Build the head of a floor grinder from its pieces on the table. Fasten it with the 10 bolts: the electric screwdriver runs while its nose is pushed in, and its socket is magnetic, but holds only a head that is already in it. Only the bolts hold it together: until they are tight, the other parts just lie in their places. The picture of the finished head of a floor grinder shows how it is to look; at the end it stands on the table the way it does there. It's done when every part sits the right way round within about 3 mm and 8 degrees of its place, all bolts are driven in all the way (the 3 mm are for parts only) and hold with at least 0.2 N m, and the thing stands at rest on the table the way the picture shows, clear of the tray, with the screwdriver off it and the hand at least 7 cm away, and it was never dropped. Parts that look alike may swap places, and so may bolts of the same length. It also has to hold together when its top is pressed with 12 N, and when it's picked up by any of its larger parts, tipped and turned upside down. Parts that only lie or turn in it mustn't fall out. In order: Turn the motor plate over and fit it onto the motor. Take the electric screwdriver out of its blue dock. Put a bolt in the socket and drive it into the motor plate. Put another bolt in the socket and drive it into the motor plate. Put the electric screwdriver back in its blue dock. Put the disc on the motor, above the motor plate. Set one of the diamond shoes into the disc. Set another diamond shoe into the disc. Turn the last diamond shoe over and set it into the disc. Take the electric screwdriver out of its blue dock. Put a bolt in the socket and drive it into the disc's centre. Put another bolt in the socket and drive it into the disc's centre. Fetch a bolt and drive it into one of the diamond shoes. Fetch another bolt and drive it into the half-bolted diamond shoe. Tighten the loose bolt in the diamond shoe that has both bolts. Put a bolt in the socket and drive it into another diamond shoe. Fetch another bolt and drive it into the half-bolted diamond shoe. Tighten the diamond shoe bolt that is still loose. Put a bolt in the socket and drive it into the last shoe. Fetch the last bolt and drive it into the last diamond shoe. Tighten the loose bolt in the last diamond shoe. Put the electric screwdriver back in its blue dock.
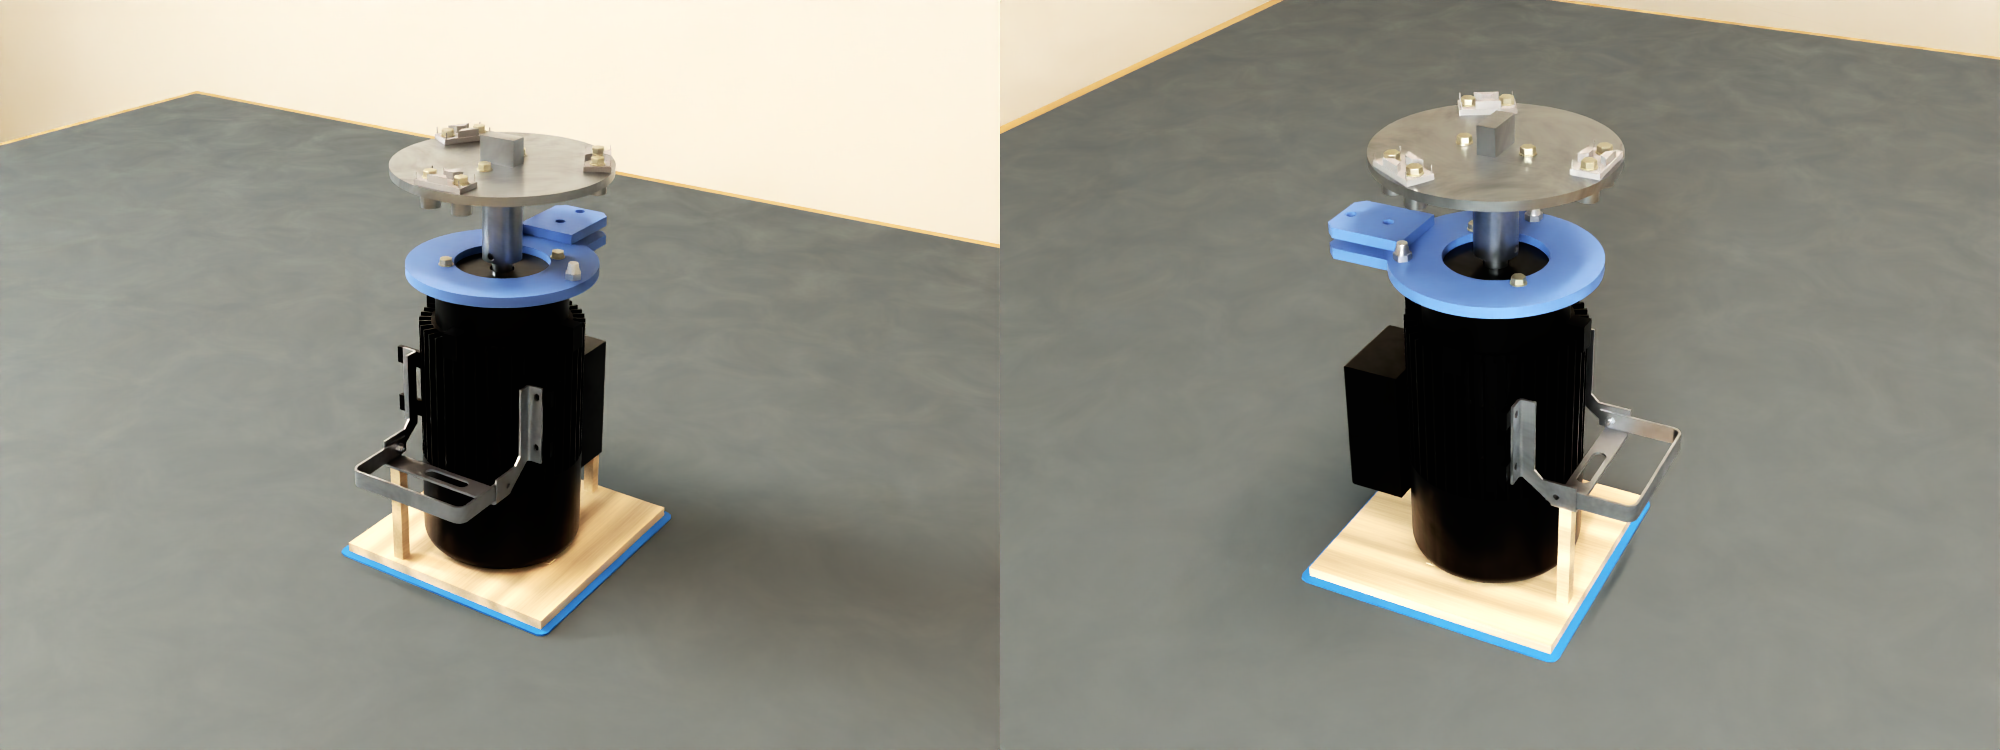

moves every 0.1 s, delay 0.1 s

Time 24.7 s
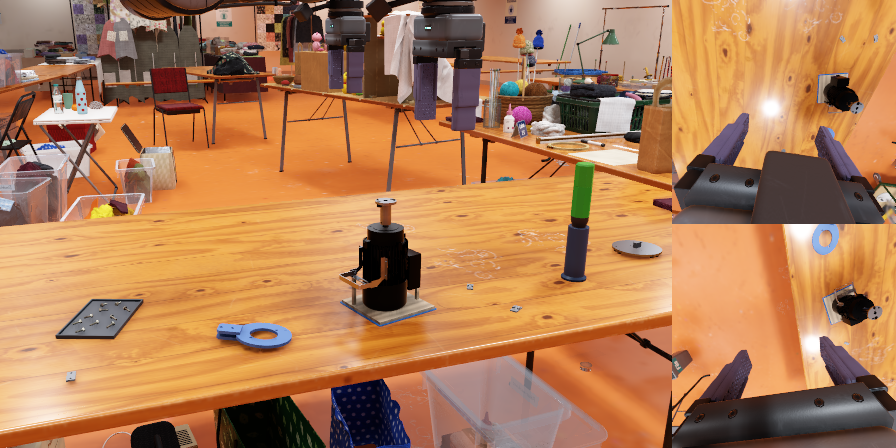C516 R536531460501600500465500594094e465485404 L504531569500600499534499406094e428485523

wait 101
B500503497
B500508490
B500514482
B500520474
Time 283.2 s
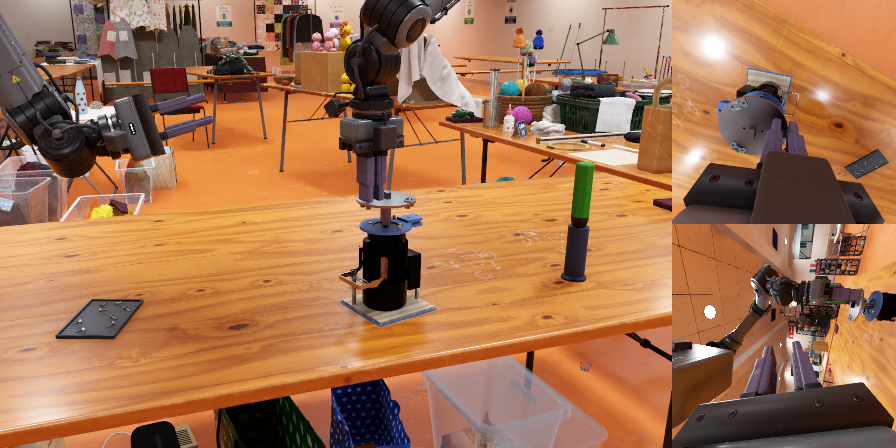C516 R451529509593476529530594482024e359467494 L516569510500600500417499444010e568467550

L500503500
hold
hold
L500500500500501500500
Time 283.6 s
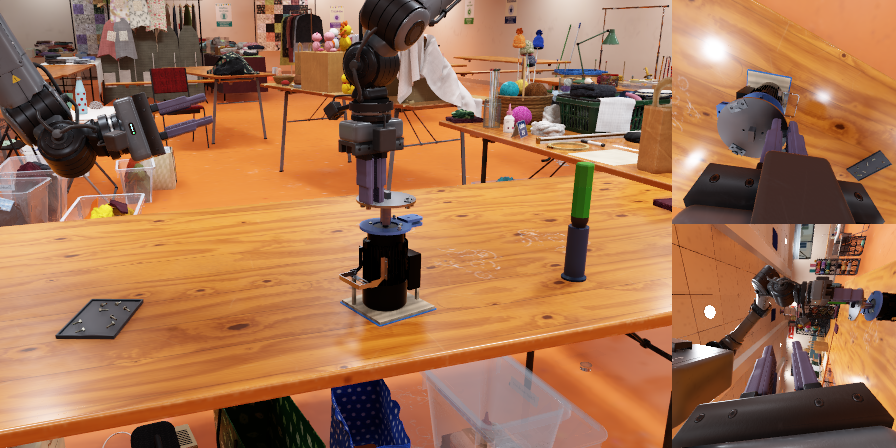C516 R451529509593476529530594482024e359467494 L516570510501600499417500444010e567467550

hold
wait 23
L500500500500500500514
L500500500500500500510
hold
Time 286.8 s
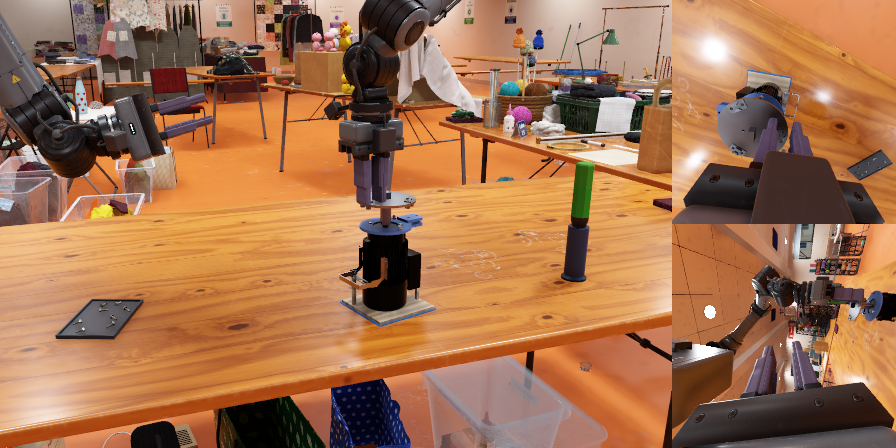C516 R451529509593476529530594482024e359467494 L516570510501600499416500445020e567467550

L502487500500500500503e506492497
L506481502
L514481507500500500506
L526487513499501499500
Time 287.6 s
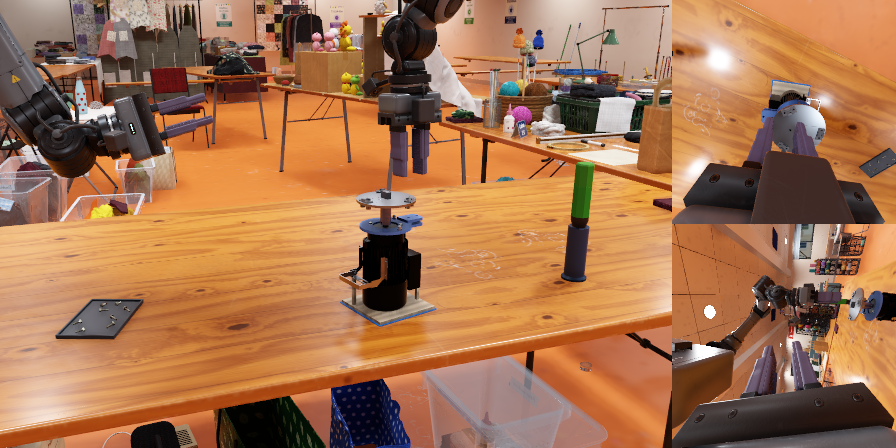C516 R451529509593476529530594482024e358466494 L535560518502600494415499447034e583459561

L547498524495503498504e529483546
L548497524496503498500
L547496522495503498504
L547496522495503498500e516480549
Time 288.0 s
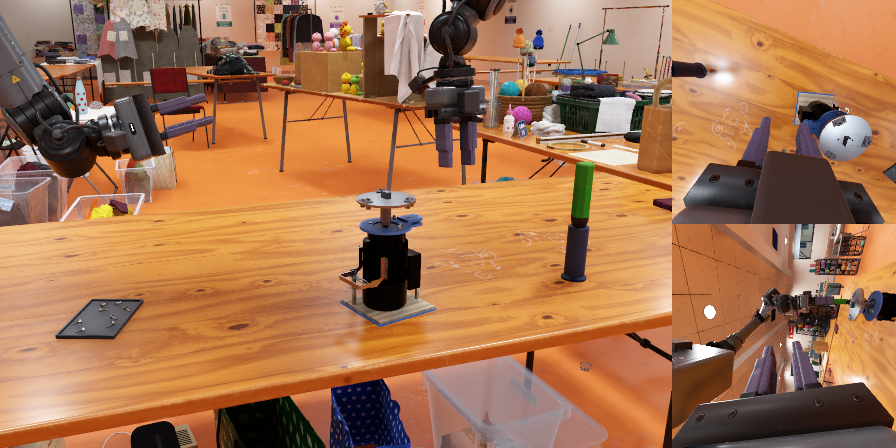C516 R451529509593476529530594482024e358467493 L556559529505599487412498452042e596451581

L547496523496503498503
L547496523495503498500
L548497524495503497504
L548497524495503497500e501482541
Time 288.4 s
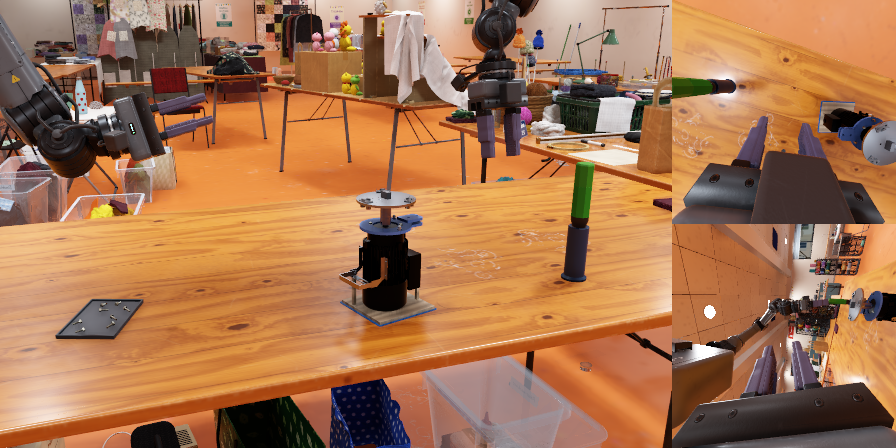C516 R451529509593476529530594482024e358467493 L578557539508597479410498456049e601443603

L547496522495504498504
L548496521495504497500
L548497523496503497504
L546497523496502498500
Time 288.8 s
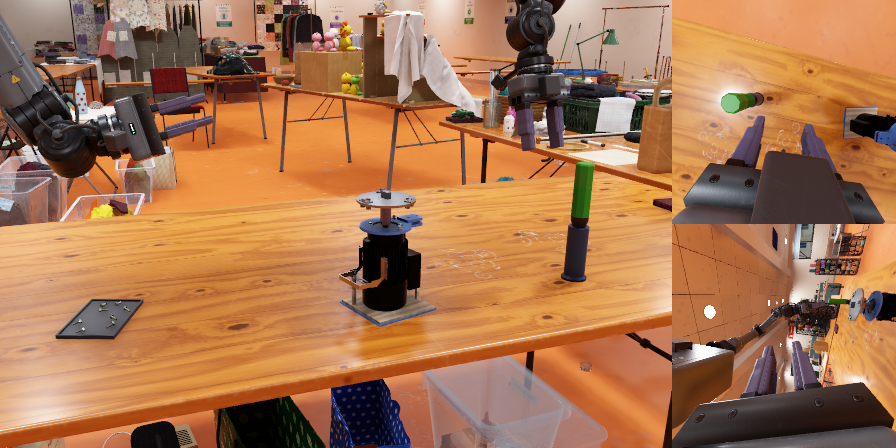C516 R451529509593476529530594482024e358467493 L599556549511595472408499461057e601436621

L541501518496502498500
L532510511
L521514504
L510513499
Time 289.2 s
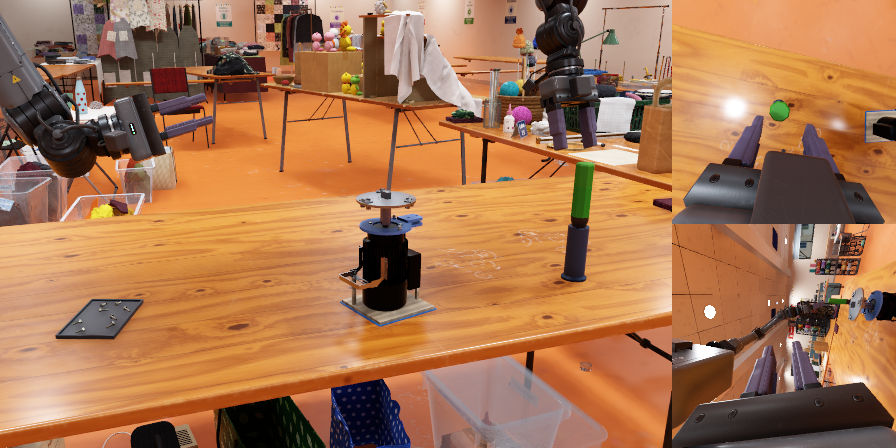C516 R451529509593476529530594482024e358467493 L616558556512594468407499464057e599434628

L503509498500500499504e502503490
L500505499
L501501499
hold
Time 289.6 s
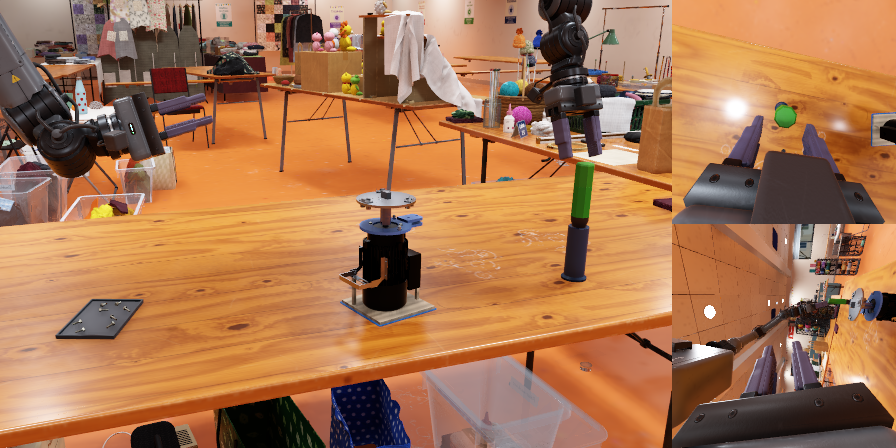C516 R451529509593476529530594482024e359466494 L617561555512594468407500464061e600435625

L500499500500500500497
hold
hold
L500500499500500500507
L500500499500500500514
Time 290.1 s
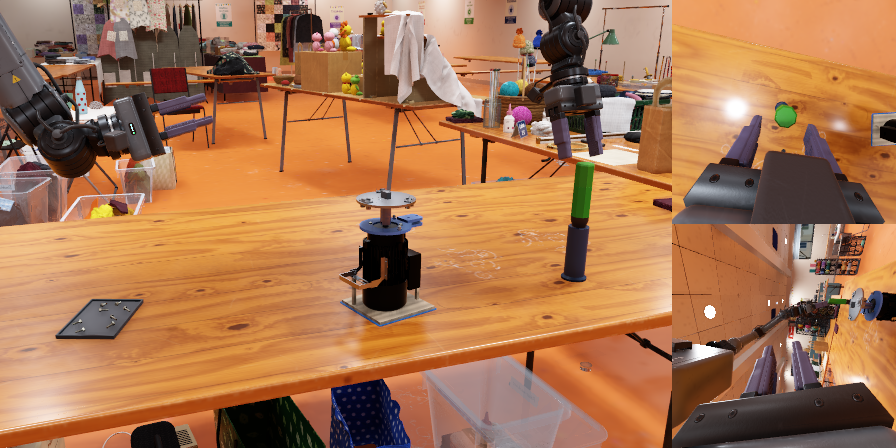C516 R451529509593476529530594482024e359467494 L617561555512594468407500464058e600435625

L500500500
hold
hold
L500500500500500500489
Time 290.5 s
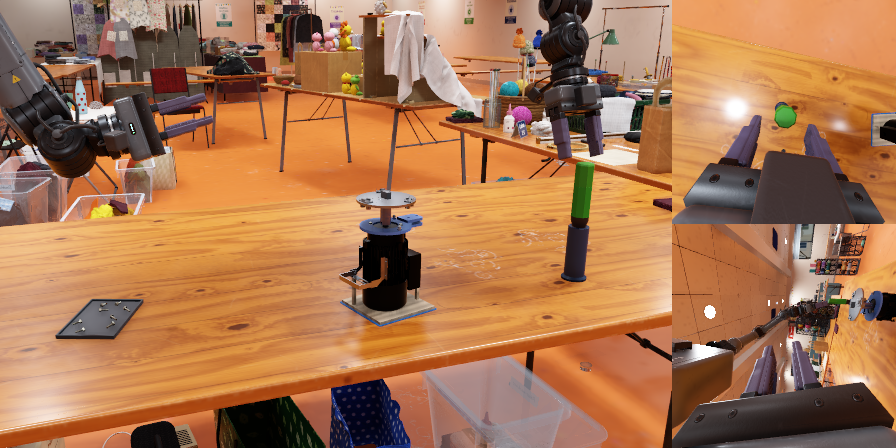C516 R451529509593476529530594482024e359467494 L617561555512594468407500464069e600435625

hold
hold
hold
hold
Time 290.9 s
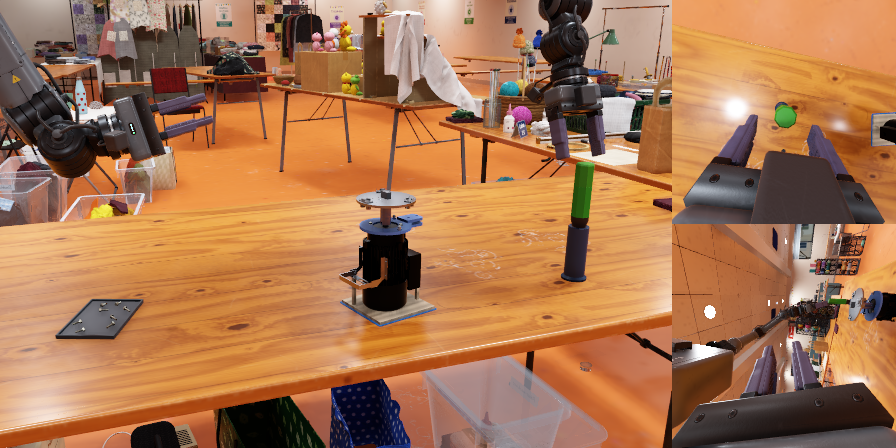C516 R451529509593476529530594482024e359467494 L617561555512594468407500464064e600435625

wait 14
L500501500
L500504499
L501508498
L501513496500500501500
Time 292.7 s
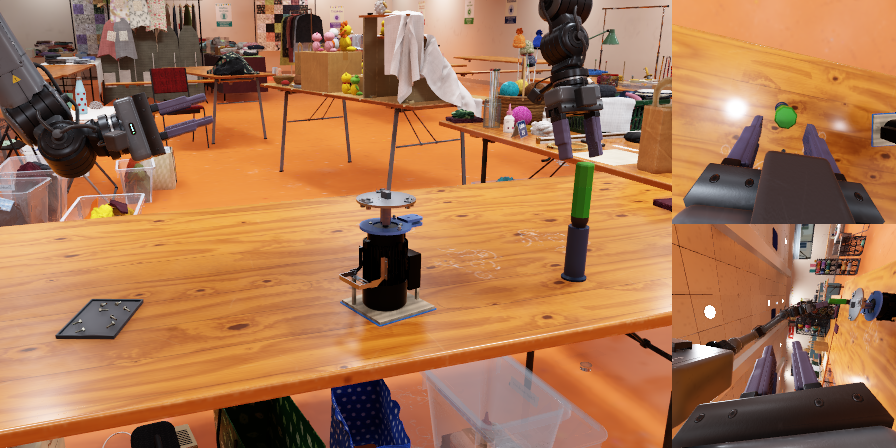C516 R451529509593476529530594482024e359467494 L618562555512594468407500464058e600436624

L501517495
L501516494
L501514495
L502513496
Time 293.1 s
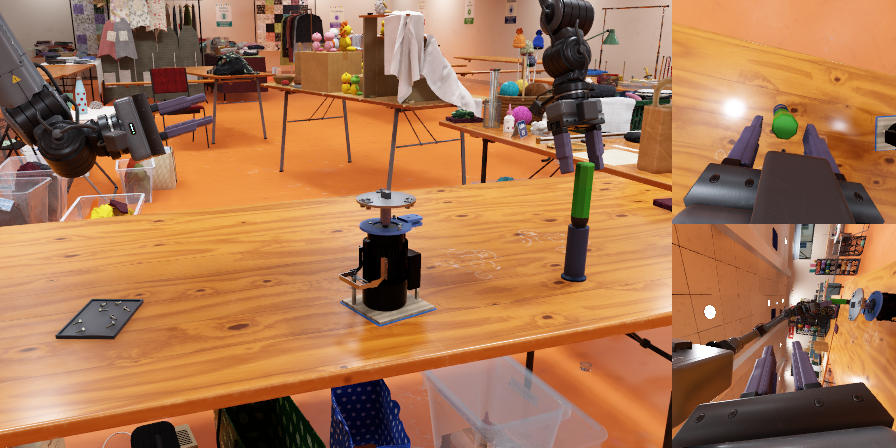C516 R451529509593476529530594482024e359467494 L618569553511594468407499464058e600440619

L502513496
L501513496
L501512496
L501511496
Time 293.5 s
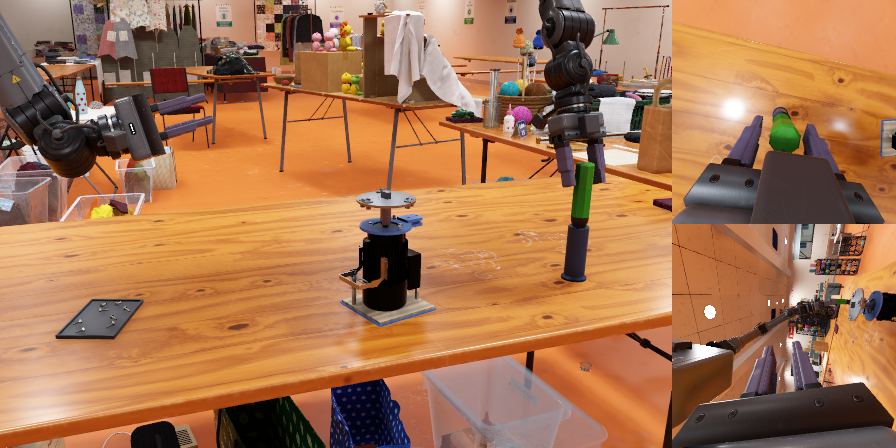C516 R451529509593476529530594482024e359467494 L619574551511594468407499464058e600445614

L502508497
L501505498
L500504499
hold
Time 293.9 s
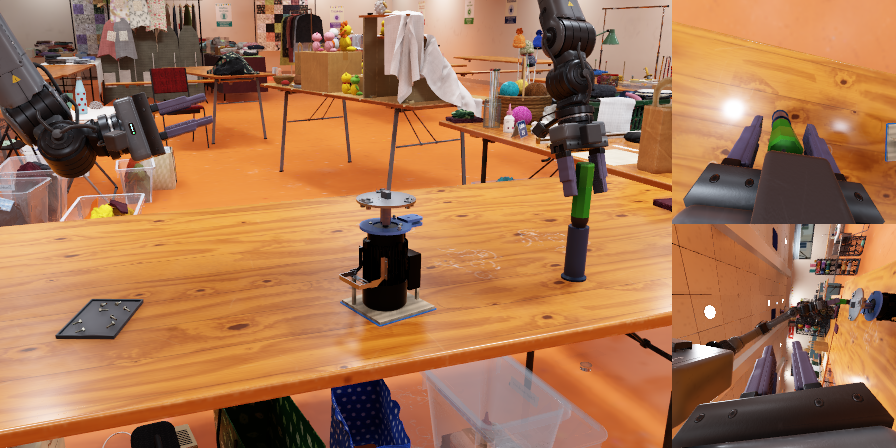C516 R451529509593476529530594482024e359467494 L619578549511594468407499464058e599448611

L500501499
L501501500500500500460
L500501500500500500460
L500500500500500500460
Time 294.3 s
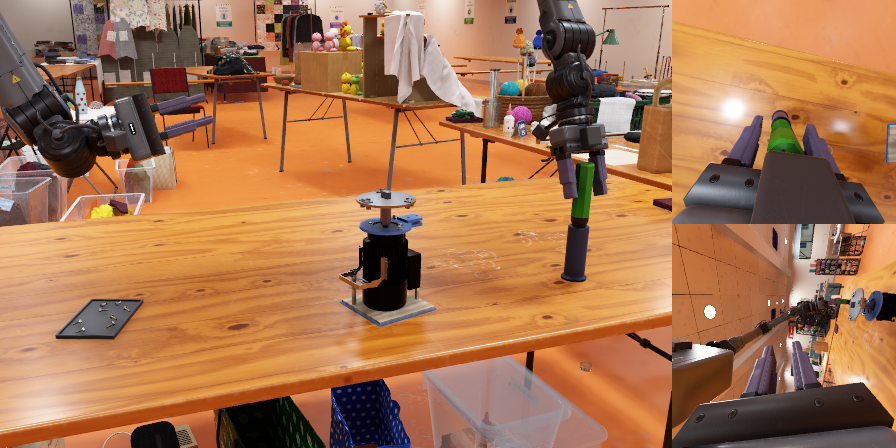C516 R451529509593476529530594482024e359467494 L619579549511594468407499464058e599448611

hold
hold
L500500500500500500460
L500500500500500500463
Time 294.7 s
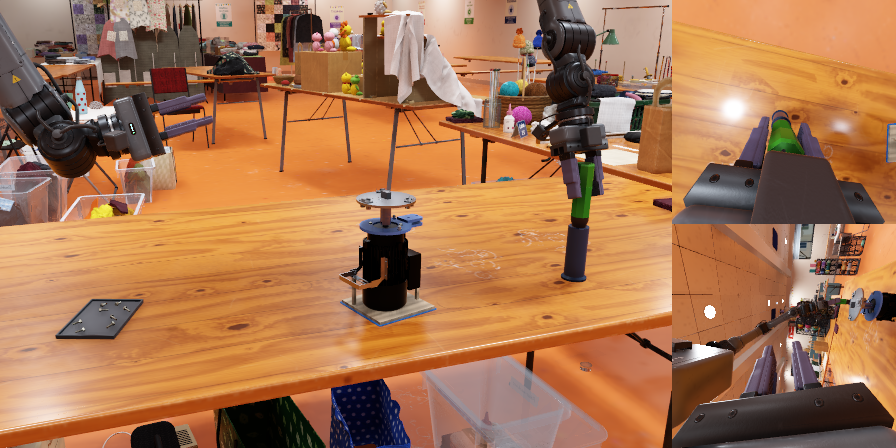C516 R451529509593476529530594482024e359467494 L619579549511594468407499464037e599448611

hold
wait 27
L499496500
L499491500e503492503
L500481500
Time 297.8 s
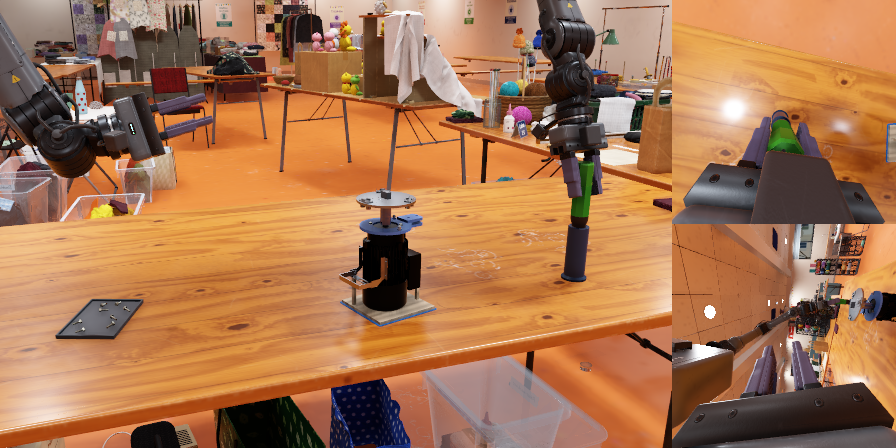C516 R451529509593476529530594482024e359467494 L619578549512594468407499464037e599448611

L501471500
L501463500
L501458500
L501455500
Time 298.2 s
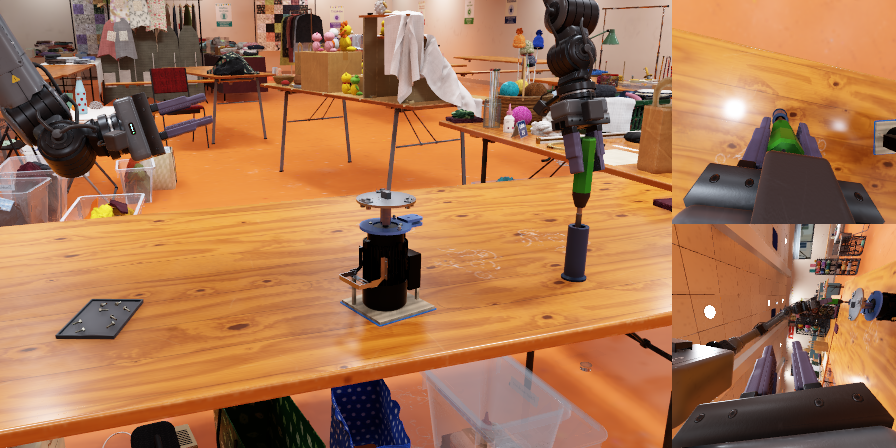C516 R451529509593476529530594482024e358467494 L619565549512594468407499464037e601440617

L500456500
L500462499
L500468499
L500477499
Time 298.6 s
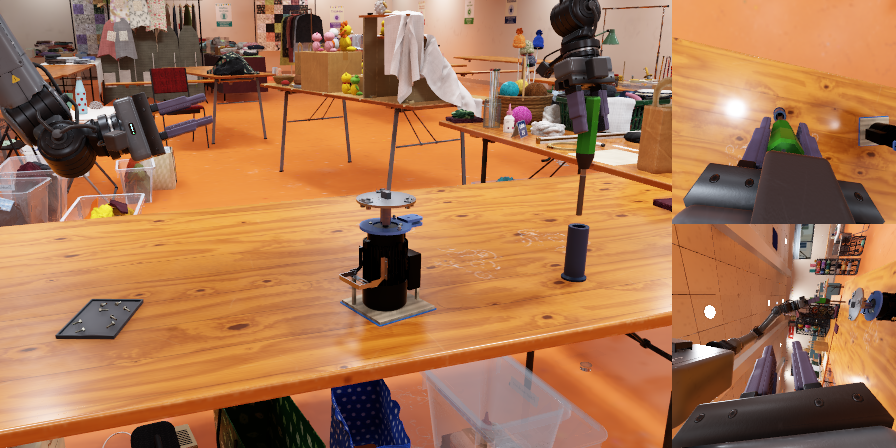C516 R451529509593476529530594482024e358467494 L619547550511594468407499464037e600431627

L501486500
L501494500
hold
hold
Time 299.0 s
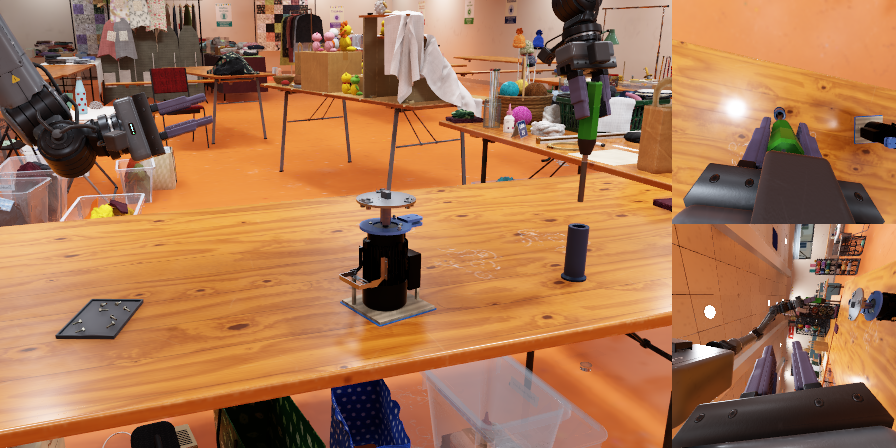C516 R451529509593476529530594482024e358467494 L619542549511594468407499464037e599429631

hold
hold
L500498500
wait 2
Le498505504
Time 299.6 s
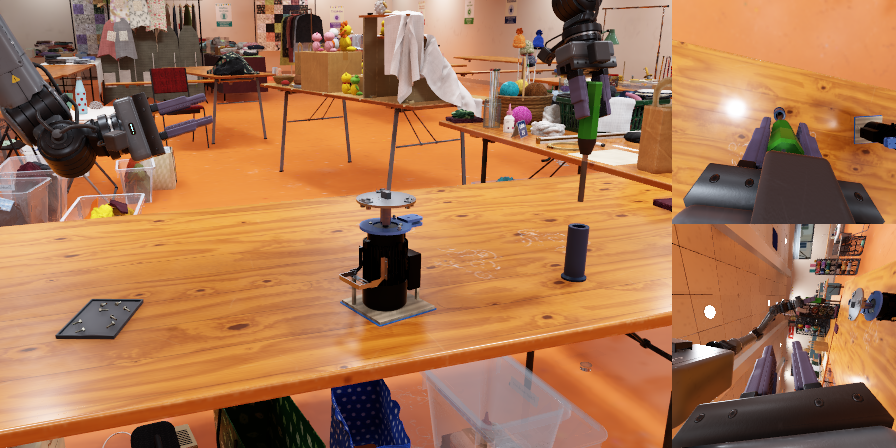C516 R451529509593476529530594482024e358467494 L619542549511594468407499464037e599429631

hold
Le497506504
hold
hold
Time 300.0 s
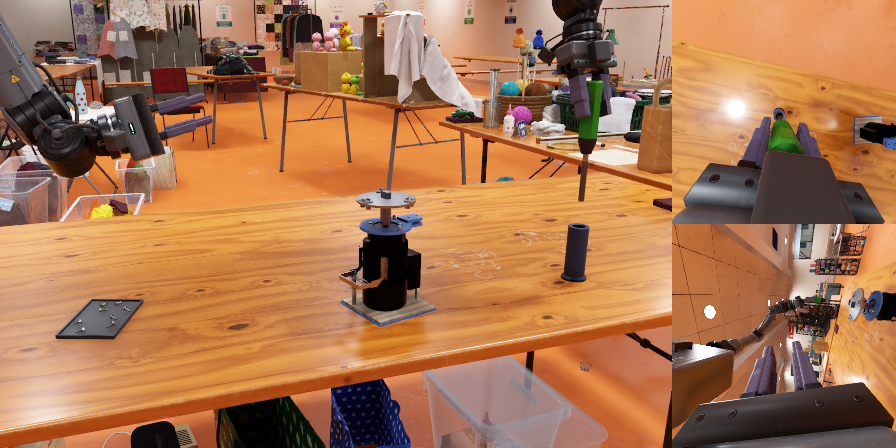C516 R451529509593476529530594482024e358467493 L619541549511594468407499464037e598431632

hold
hold
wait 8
L500499500
R498504499501500501500 L494498499
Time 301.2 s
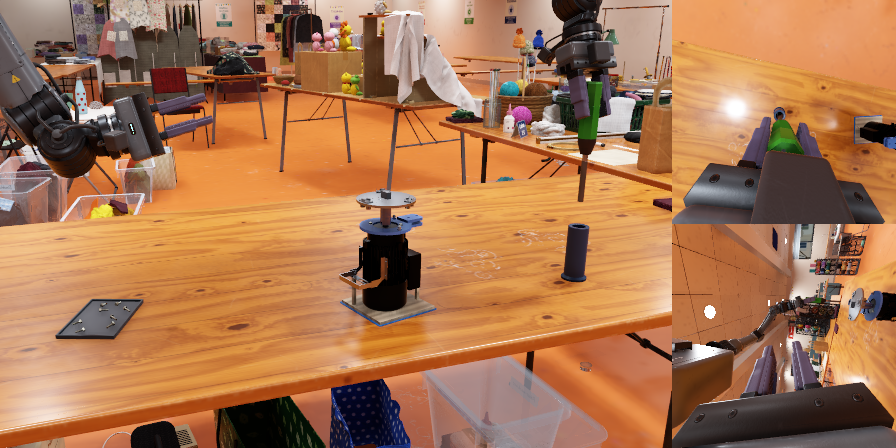C516 R451529509593476529530594482024e359467494 L619542549511594468407499464037e598432632

R495509498503499503500 L487496497500501500500
R494511499506498505500 L480494495501504500500
R495511499508498507500 L475493494502507500500
R495511498510498509500 L469492492502511499500
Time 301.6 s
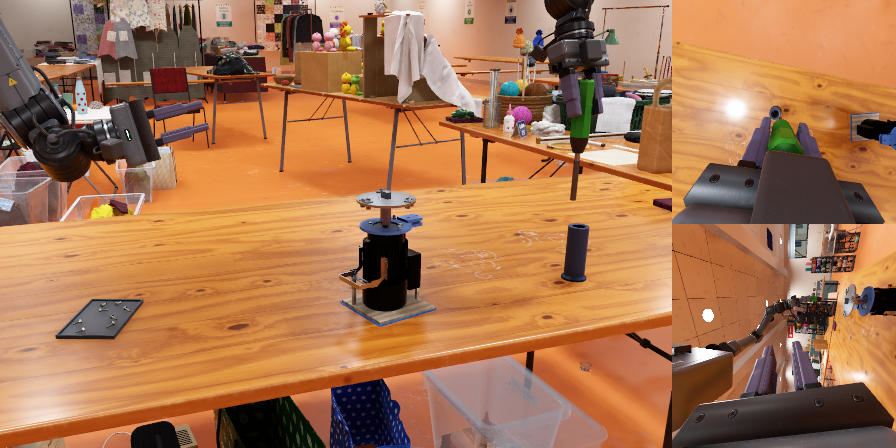C516 R449532508593479530526596488024e359467494 L614540548511594468406499466037e598431632

R495511498512498510503 L464492491503515499500
R495510499513498511500 L462492491504517499500
R495510499514498512500 L463491490504518500500
R495510498514499512500 L463491490504518500500
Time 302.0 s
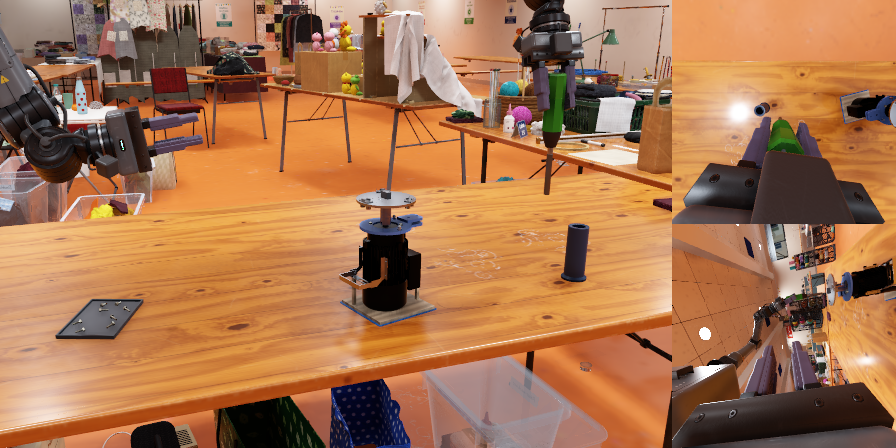C516 R447537508595488529511599506024e357465494 L598537544506595471401502487037e599432630

R496511498514500512503 L463491491503518500500
R495511499514500512495e499493494 L462492492503518500500
R495510499514500512500 L462492492503518500500
R496509498514500512500 L462491491502519501500
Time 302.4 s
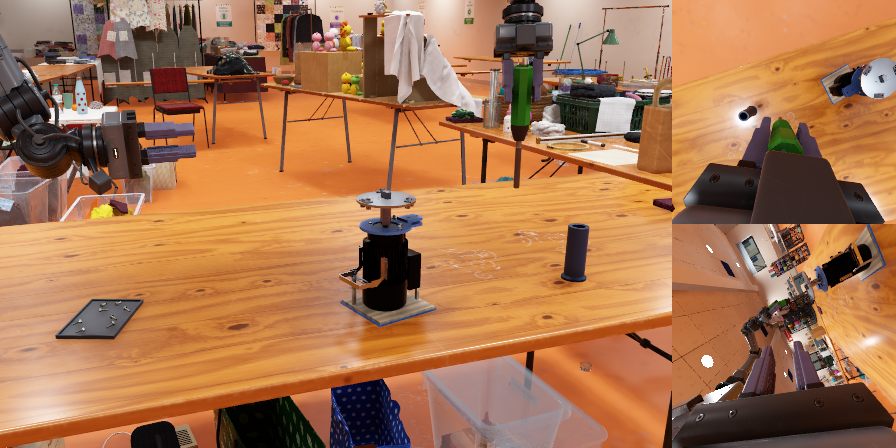C516 R445542507596499529493596528027e356462492 L581534540498597475401502515037e600435623

R495510499514501512505 L462491491502519501500
R494511499514502512500 L462491491501518501500
R494510498514502512500 L462491490501518501500
R495509498513503512500 L462491490501518501500
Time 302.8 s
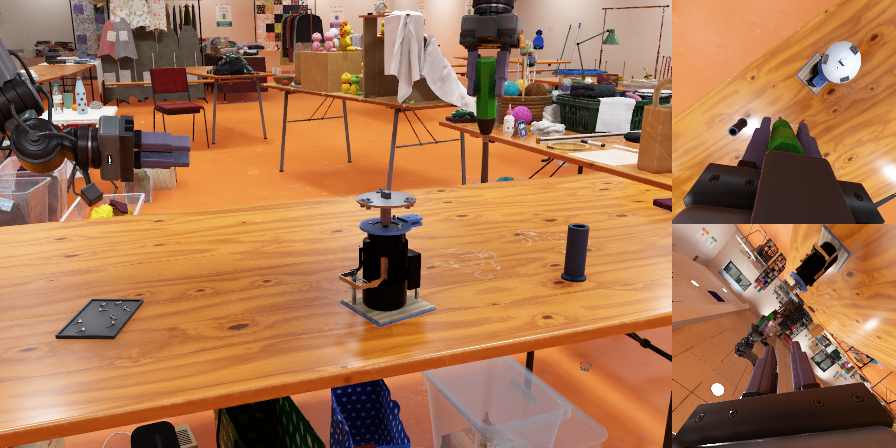C516 R443546506595510528477584548022e355459491 L564530536491597480410501543037e602438613

R495510498513503512500 L462490490501518502500
R495510499514503512500 L462490491501518502500
R495510498514504512503 L462491491500518502500
R495510498513505512500 L462491490499518502500
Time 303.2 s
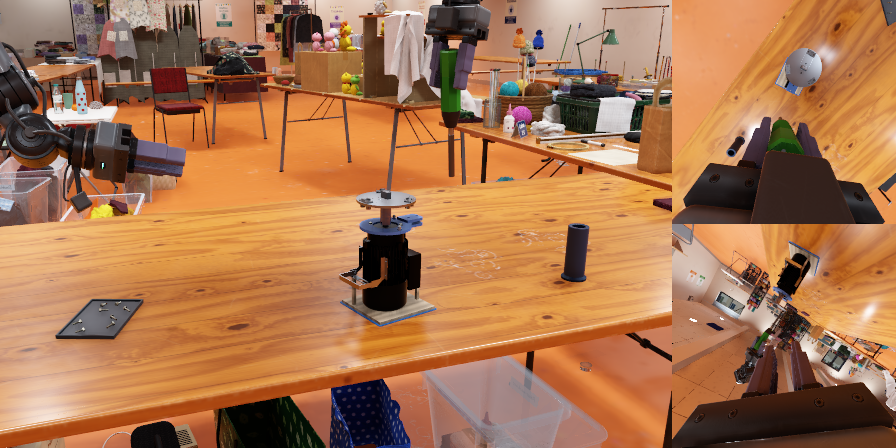C516 R441551505594522527465567566022e354456490 L547526532484597485425498566037e601442599

R495510499513505511496 L462491491499518502500
R495510498513506511500 L462491491499519502500e493500463
R494510498513506512500 L462490491499518503500e493492460
R494510498513506512505 L463490491499518503500
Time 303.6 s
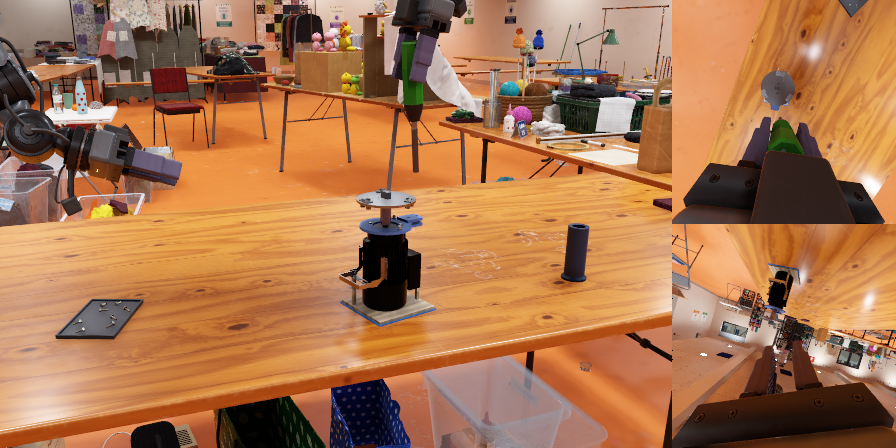C516 R438556504591533525462545581025e353455490 L529523527477597489448497585037e599445584

R495510498513507511500 L462491492498518503500e488499464
R494509498512507511500 L461490491498517504500
R494510499512508511500 L463490491498517504500
R494510498512509511500 L467491491498513503500e485492468
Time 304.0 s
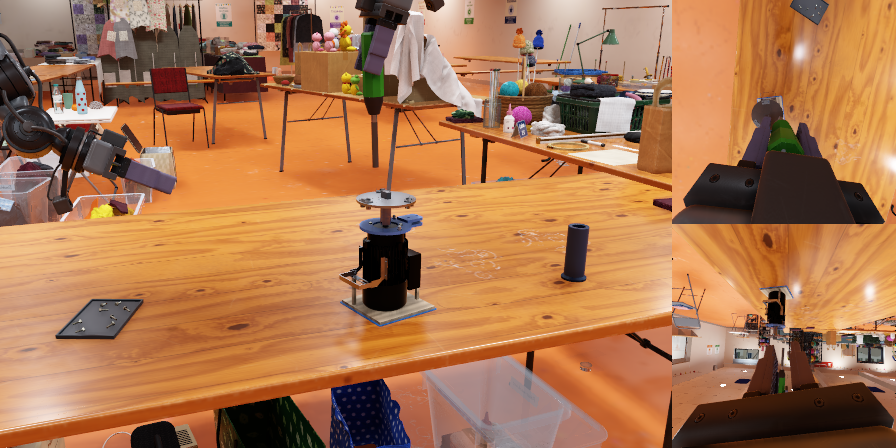C516 R436560503587544524465521591020e352453490 L511519524470595494473497596037e594444567

R494509499512509511500 L471493493498508502500e486487470
R495509498512509511500 L478494494499505501500
R495510498512509511500 L484495496
R494510498511509511500 L491496498500501500500
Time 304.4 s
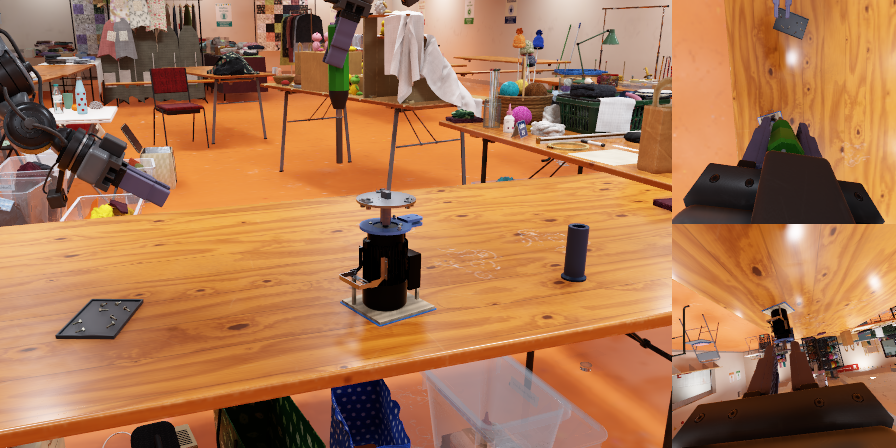C516 R433565502582554521477497597020e352452490 L498516520466594497488499599037e587441554

R494510498510510511500
R494510499510511510500
R494509499510511510500
R494509498510511510500
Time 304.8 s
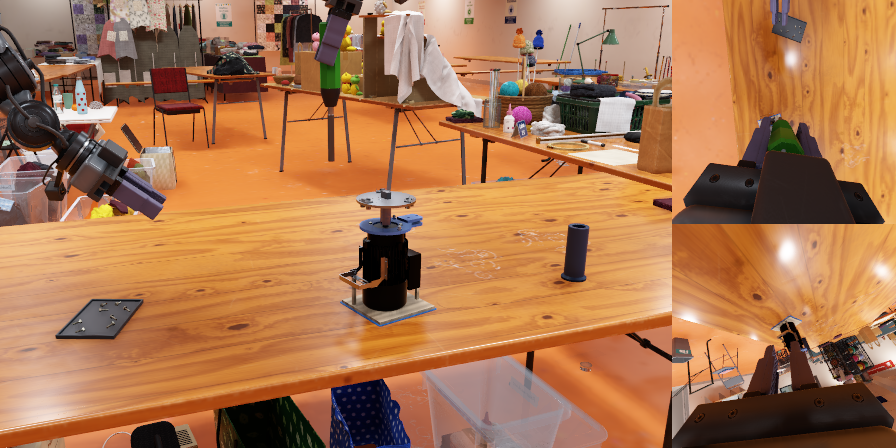C516 R430570501575563518494479598020e352452490 L496515520466594497489499599037e586441552

R494509497510512510503
R494509498510513510500
R494509498509513510500
R494510498508512510500
